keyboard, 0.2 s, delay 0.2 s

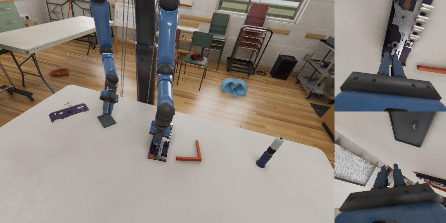R -294 625 710, 3 50 -86, 70 61 38, 20. L 2 646 539, -13 99 9, 99 13 -9, 12. Base. Camera 724, 5 64 77, 100 -8 0

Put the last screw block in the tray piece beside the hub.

L> d15 f9 s9 k1 e1 l1 x12
